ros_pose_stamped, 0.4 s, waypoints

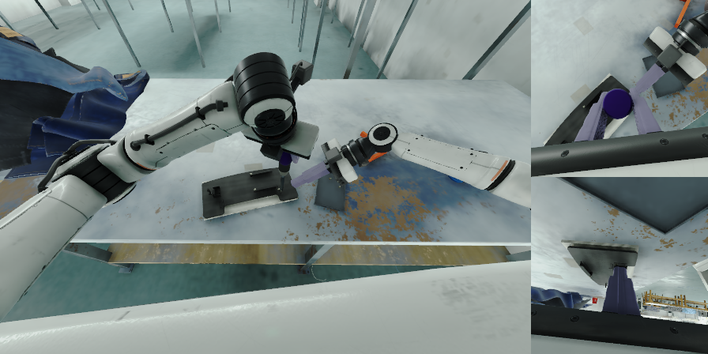R 449 -138 58, -1 77 -64, -100 -1 0, 0. L 446 -95 195, 42 -27 -87, -53 -85 0, 37. Base. Head -6 54. Camera 143 -7 526, 59 -6 -81, -10 -99 0
right_pose: {position: {x: 0.4488, y: -0.1379, z: 0.0578}, orientation: {x: -0.643, y: 0.637, z: 0.303, w: 0.298}}
right_gripper: {position: 0.0000}
left_pose: {position: {x: 0.4462, y: -0.0951, z: 0.1953}, orientation: {x: 0.928, y: -0.267, z: 0.248, w: 0.073}}
left_gripper: {position: 0.0373}
base: {forward: 0.0000, left: 0.0000, turn_left: 0.000}
head: {pan: -0.105, tilt: 0.942}

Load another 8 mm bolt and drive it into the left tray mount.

right_pose: {position: {x: 0.4482, y: -0.1289, z: 0.0328}, orientation: {x: -0.640, y: 0.641, z: 0.300, w: 0.299}}
right_gripper: {position: 0.0001}
left_pose: {position: {x: 0.4465, y: -0.0949, z: 0.1902}, orientation: {x: 0.929, y: -0.265, z: 0.248, w: 0.073}}
left_gripper: {position: 0.0010}
